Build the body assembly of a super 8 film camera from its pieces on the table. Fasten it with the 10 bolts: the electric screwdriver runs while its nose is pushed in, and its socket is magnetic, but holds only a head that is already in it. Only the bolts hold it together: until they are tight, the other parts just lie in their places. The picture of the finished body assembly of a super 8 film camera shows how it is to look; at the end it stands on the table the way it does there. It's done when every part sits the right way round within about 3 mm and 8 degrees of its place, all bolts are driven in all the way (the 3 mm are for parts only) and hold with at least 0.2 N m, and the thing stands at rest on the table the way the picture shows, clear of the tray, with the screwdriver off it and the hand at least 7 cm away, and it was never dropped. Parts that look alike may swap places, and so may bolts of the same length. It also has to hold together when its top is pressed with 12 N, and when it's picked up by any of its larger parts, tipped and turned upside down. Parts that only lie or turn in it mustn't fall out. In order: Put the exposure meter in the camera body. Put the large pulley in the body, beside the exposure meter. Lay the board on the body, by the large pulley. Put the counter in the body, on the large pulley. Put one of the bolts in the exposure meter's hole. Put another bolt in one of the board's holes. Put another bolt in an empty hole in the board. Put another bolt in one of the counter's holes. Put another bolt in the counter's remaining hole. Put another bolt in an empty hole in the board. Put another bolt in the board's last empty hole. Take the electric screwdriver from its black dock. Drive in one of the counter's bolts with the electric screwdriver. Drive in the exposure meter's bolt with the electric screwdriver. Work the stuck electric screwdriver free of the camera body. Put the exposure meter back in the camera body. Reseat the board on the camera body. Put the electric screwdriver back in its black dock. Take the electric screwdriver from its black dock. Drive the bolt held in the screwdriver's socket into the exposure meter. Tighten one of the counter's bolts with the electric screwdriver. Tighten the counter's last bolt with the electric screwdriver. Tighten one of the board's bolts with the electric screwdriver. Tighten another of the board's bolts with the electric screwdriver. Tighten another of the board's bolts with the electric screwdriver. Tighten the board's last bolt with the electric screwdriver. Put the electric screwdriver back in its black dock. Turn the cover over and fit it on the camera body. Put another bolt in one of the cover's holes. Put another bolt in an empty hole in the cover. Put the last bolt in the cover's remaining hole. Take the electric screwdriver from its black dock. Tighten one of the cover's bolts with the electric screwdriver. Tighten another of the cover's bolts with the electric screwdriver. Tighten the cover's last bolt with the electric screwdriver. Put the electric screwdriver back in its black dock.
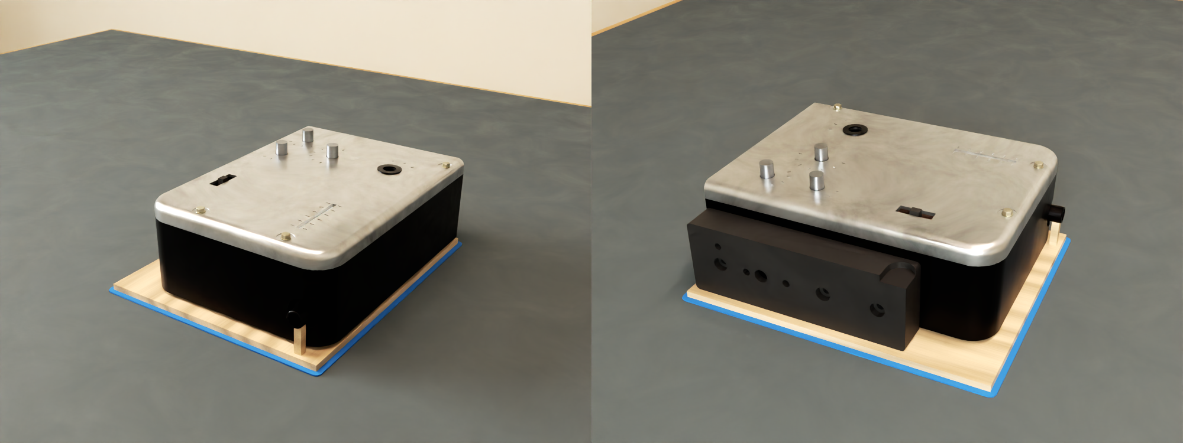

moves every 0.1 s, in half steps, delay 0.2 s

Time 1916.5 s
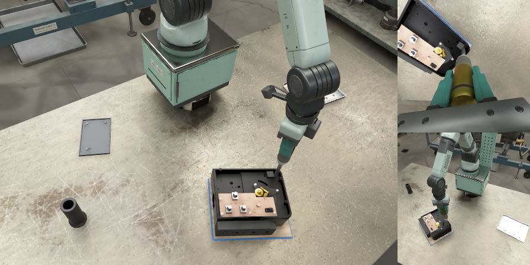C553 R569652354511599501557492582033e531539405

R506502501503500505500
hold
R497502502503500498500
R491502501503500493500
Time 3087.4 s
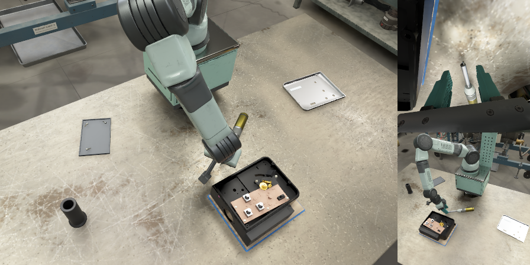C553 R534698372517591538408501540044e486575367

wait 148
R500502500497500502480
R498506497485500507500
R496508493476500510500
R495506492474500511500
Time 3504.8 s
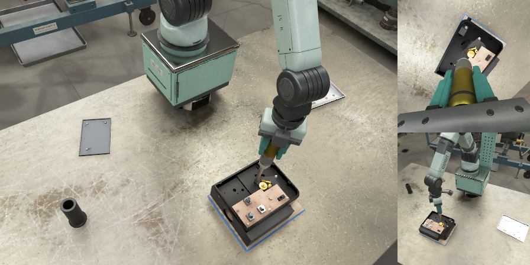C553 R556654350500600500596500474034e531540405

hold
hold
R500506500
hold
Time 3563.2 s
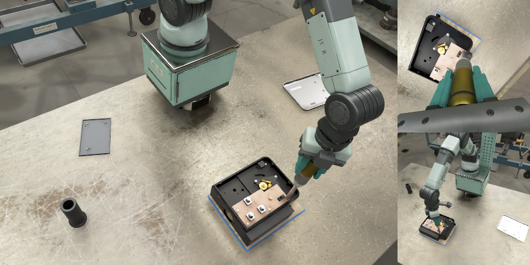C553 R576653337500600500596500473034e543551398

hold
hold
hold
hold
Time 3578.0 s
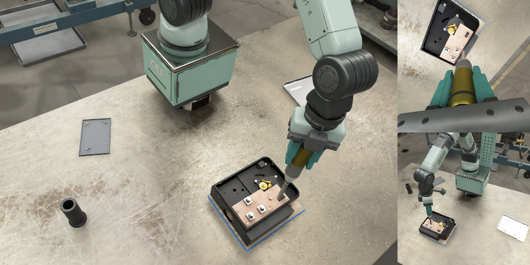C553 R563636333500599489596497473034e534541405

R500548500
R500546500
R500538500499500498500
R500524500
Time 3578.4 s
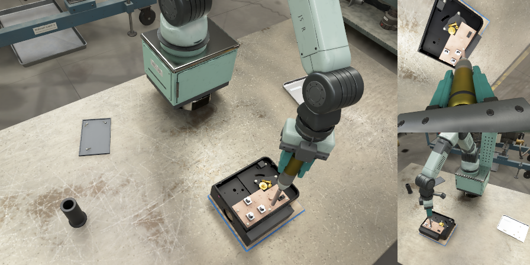C553 R562646333499599489596498473034e536543403

R501512502
hold
hold
hold
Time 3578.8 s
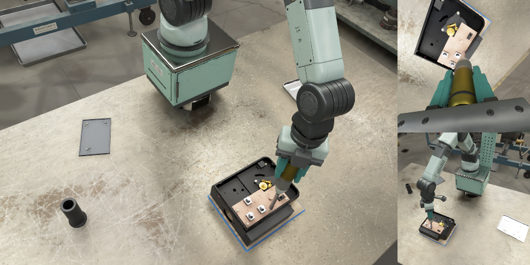C553 R562651333500599489596497473034e537545400

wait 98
R500500500
R501500497501500502500
R501500497
hold
hold
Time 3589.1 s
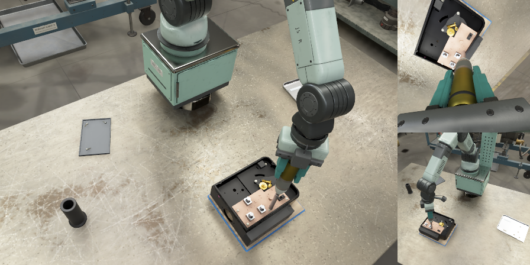C553 R563651332499599489596498473034e537546400

hold
R500498500
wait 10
R500500500
R500502500
R500504500
R500504500
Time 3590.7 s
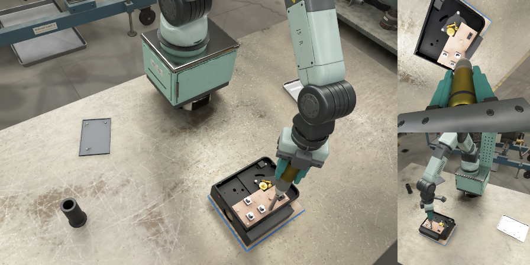C553 R563652332499599489596498473034e538546400

R500506500
R500508500
hold
hold
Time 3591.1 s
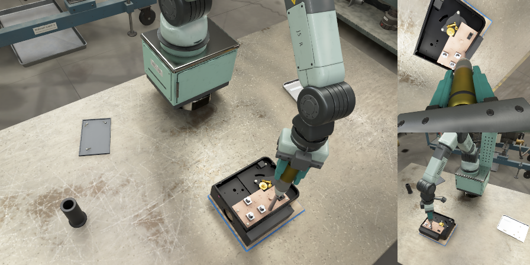C553 R563652332499599489596498473034e538546400

R501504497502500499500
R500502493504500500500
R499500491506500499500
R498500489506500499500
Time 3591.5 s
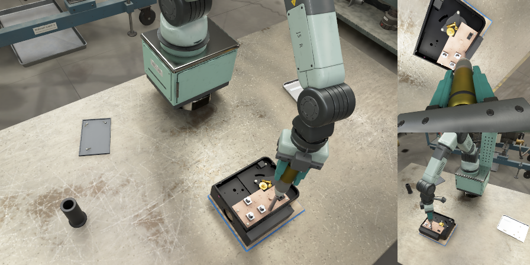C553 R563652332499600490596498473034e538547399

R498498489506500499500
R499498491506500499500
R499496491506502499500
R500496488506502499500
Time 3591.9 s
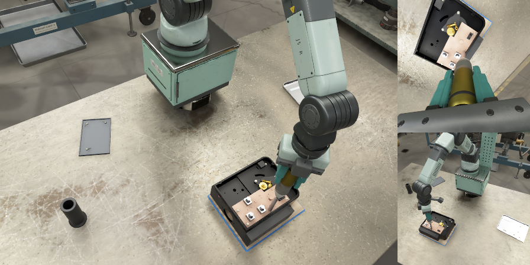C553 R562652330500600496596499473034e537549396

R501498490504500500500
R500502496
R500506500
R500508500
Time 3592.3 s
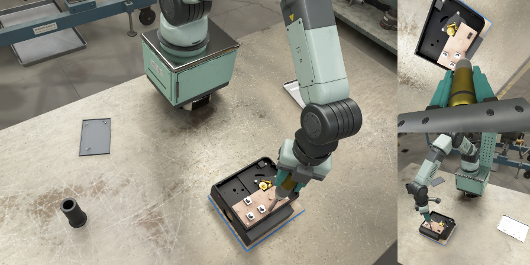C553 R562652328500600500596500472034e537551393

R500508500
hold
hold
R500506500
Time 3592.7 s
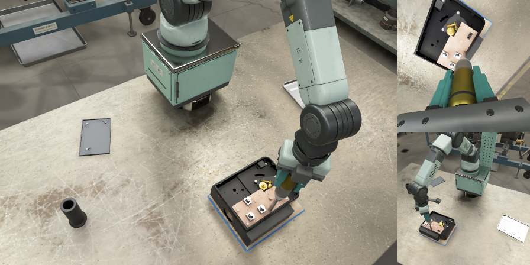C553 R562653328500600500596500472034e537551393

hold
R500508500
hold
hold
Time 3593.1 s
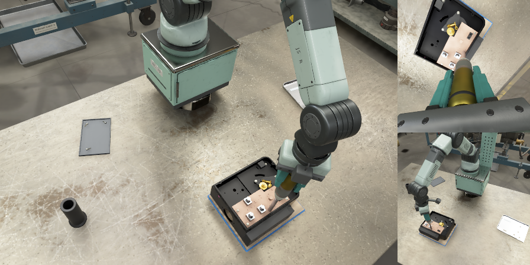C553 R562653328500600500596500472034e537552393

hold
hold
hold
hold
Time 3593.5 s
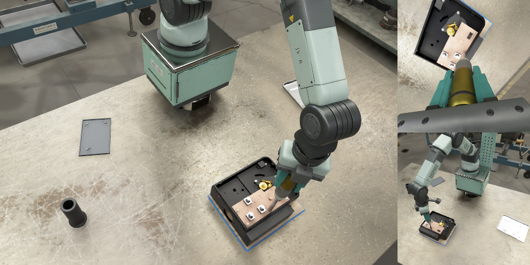C553 R562653328500600500596500472034e537552393

R498506501
hold
hold
R501508502
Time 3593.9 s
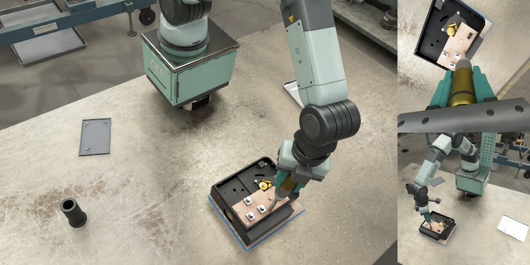C553 R562653328500600500596500472034e537552393

R500508500500500500500
hold
hold
hold
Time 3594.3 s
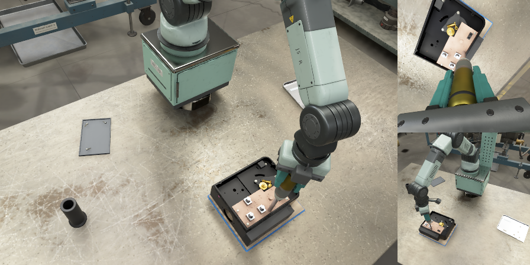C553 R562653328500600500596500472034e537552393

hold
hold
hold
hold
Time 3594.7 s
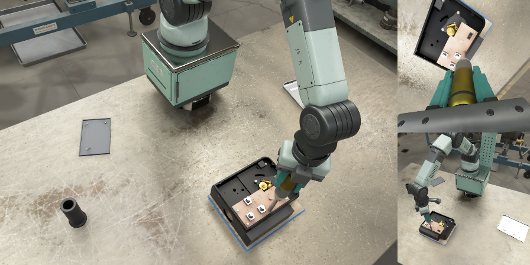C553 R562653328500600500596500472034e537552392

hold
hold
R498508501
hold
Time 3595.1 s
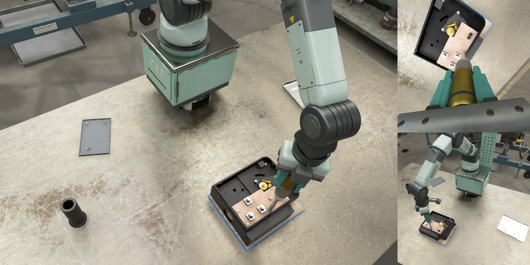C553 R562653328500600500596500472034e537552392

hold
hold
hold
hold
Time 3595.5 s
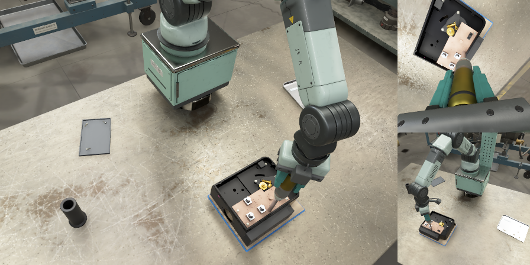C553 R562654328500600500596500472034e537552393

hold
hold
R500506500
R500508500
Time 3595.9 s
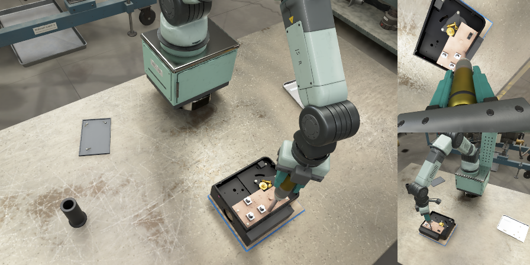C553 R562654328500600500596500472034e537552392

hold
hold
hold
hold
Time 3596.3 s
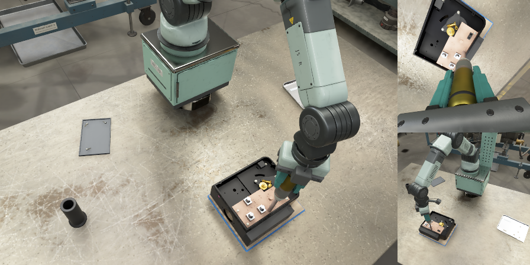C553 R562654328500600500596500473034e537552392

hold
hold
hold
hold
R498508501
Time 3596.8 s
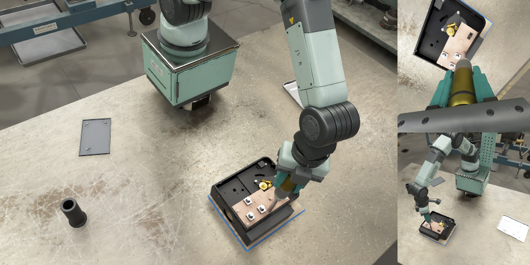C553 R562654328500600500596500472034e537552392

hold
hold
hold
hold
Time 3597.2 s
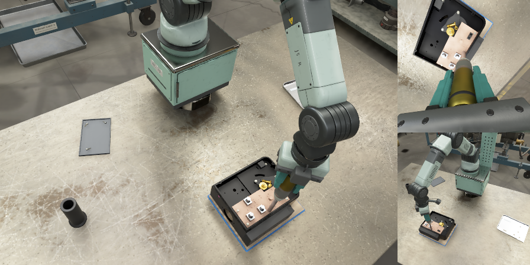C553 R562654328500600500596500472034e537552392

hold
hold
hold
hold
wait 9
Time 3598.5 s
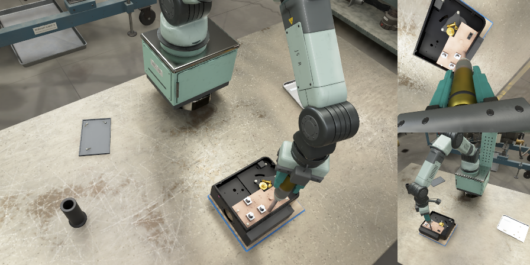C553 R562654328500600500596500472034e537552392

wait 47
R501506502
R501502502
R500498500
R500496500
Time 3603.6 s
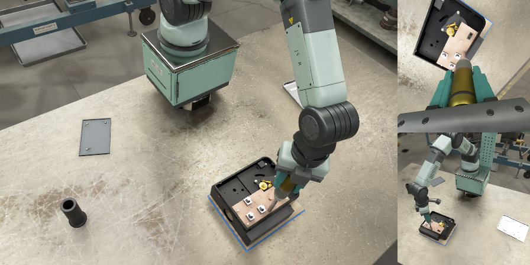C553 R562654328500600500596500472034e537552392

R498496501
R500496500
R500494500
R500490500
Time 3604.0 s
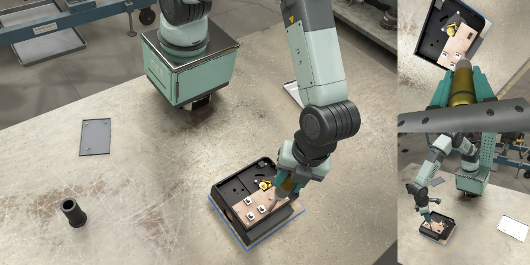C553 R562653328500600500596500472034e537552393

hold
R500490500
R500494500
R500494500
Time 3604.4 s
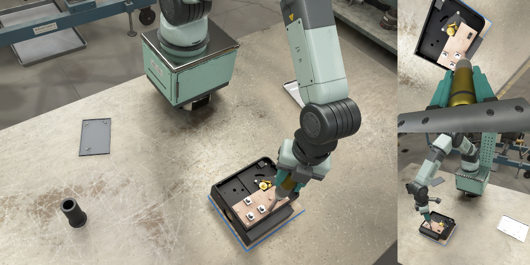C553 R562652328500600499596500472034e536551393

hold
hold
hold
hold
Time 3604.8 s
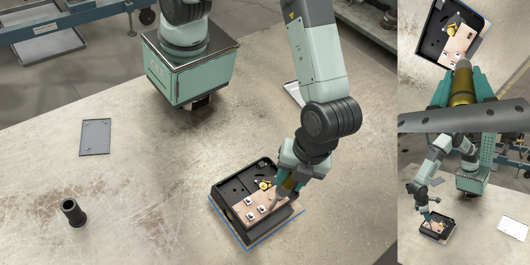C553 R562652328500600500596500472034e536551393

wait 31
R500496500
R500490500
R500478500
R500458500
R497440499
R491436496497500499500
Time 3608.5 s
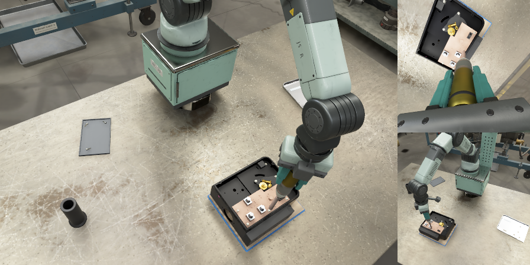C553 R562649328500600500596500472034e536550394

R476444491494500499500
R453464485490500499500
R438482480487500498500
R437496478487500498500
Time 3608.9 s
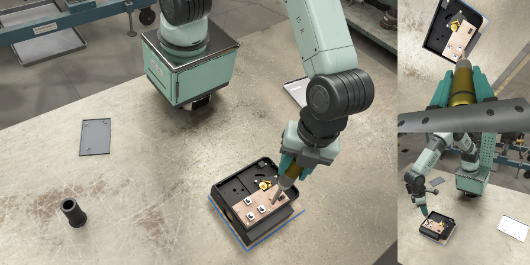C553 R558636327501600497596498472034e533545398

R447506483488500500500
R469518491493500500500
R486530497
R497542499
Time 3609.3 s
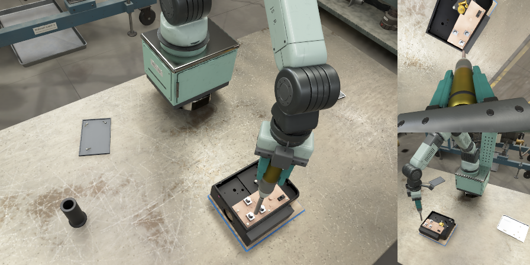C553 R546637323502599487596495473034e526541400

R500548500
R500546500
R500538500
R500522500
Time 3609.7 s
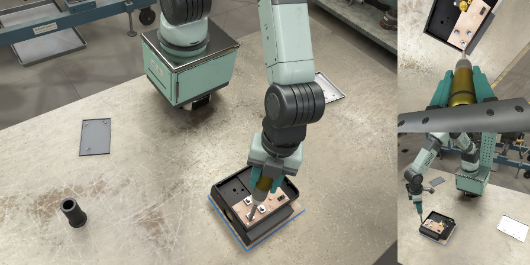C553 R545648323502599488596495473034e528544396

R500510500
hold
hold
hold
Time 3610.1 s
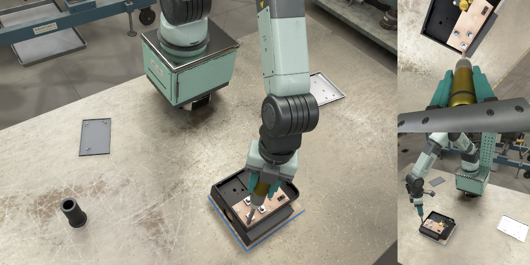C553 R545651323502599487596495473034e528546394

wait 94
R500500500
R499502498
R498500497502500499500
hold
R500498500
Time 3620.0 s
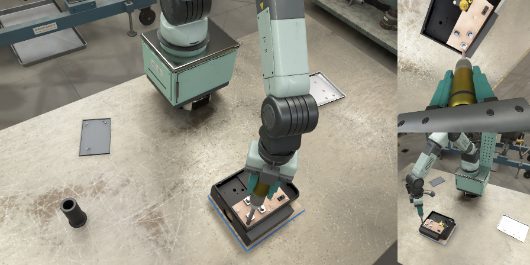C553 R545651322502599488596495473034e528546394

hold
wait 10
R500498500497500499500
R499496503
hold
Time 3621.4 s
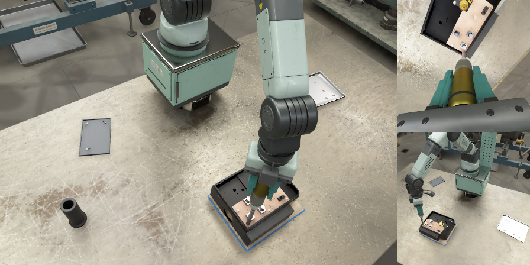C553 R545651322502599488596495473034e528546394

hold
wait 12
R500500500
R500502500
R500504500
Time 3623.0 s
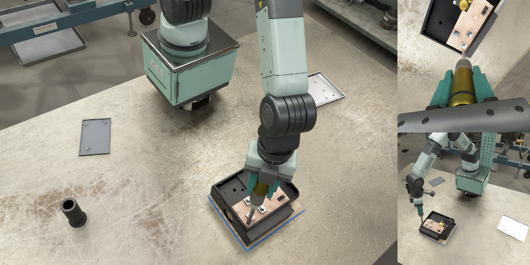C553 R545651322502599487596494473034e528545394

R500506500
R500506500
R500506500
hold
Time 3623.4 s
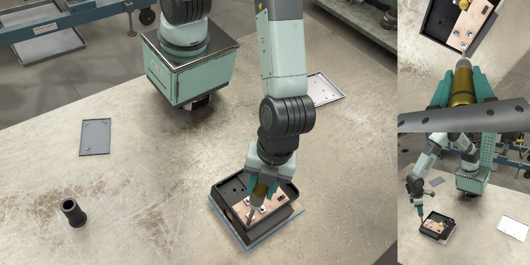C553 R545653323502599487596494473034e528546394

R500504500
R501504497
R501502494503500501500
R501500490506500501500
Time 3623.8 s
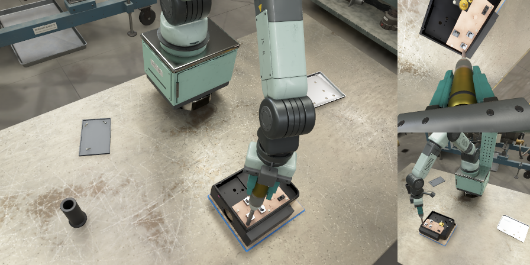C553 R545653322502599487596494473034e528546394

R501500490506500501500
R501500490506500501500
R503500489506500501500
R503498489506500501500
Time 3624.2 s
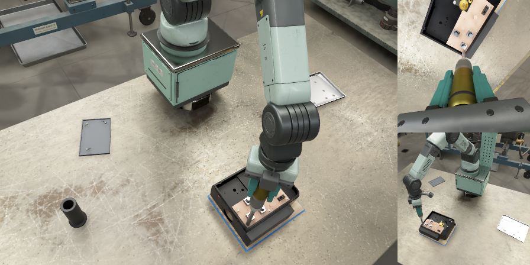C553 R545652321501600492596496472034e528548392

R501498490506500501500
R501496490506500501500
R501496490506500501500
R503500493504500502500
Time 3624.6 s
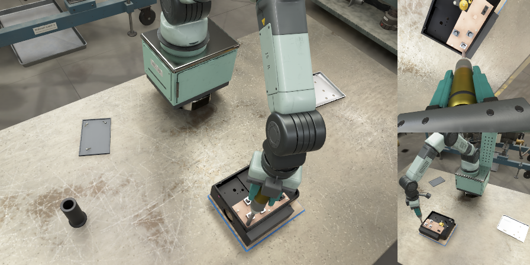C553 R546652319501600497596499472034e529551389

R501504497
R500506500
R498510501
hold
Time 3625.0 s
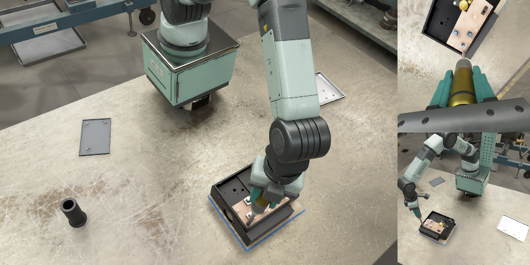C553 R546652317500600500596500472034e529553386

hold
R500506500500500500500
hold
hold
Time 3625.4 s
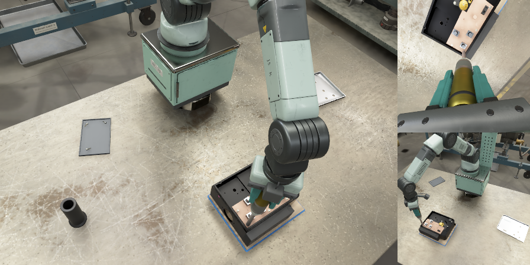C553 R546653317500600500596500472034e529553386

hold
R498508501
hold
hold
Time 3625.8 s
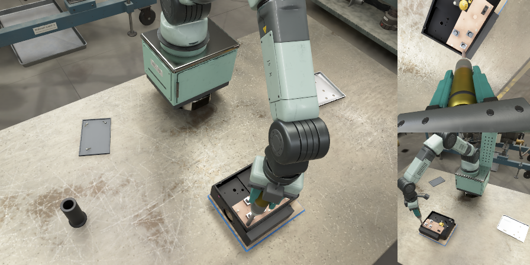C553 R546653317500600500596500472034e529554386

hold
hold
hold
hold
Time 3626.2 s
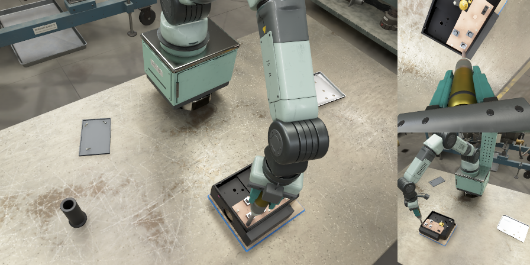C553 R546653317500600500596500472034e529554386

R501508502
hold
hold
hold
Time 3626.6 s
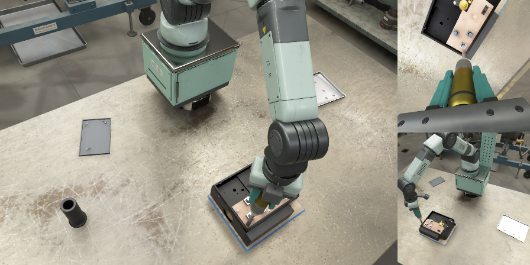C553 R546653317500600500596500472034e529554386

hold
hold
R498508501
hold
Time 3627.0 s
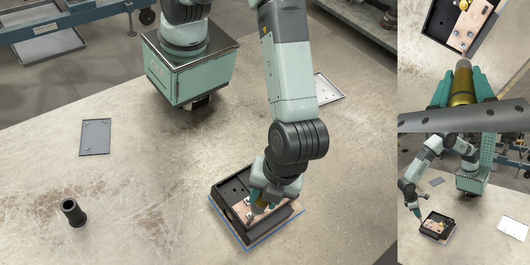C553 R546653317500600500596500472034e529554386

hold
hold
R500508500
R501508502
